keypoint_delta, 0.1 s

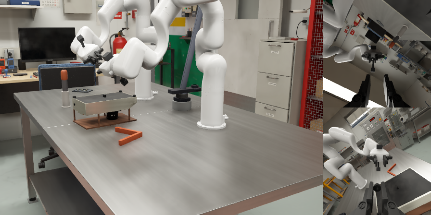R -307 160 1668, 53 14 -83, -75 54 -39, 15. L -248 168 1529, -50 0 87, -71 57 -41, 28. Camera 439, 0 23 97, 100 0 0

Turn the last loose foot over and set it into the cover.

R518516452487483491502474498 L500500500
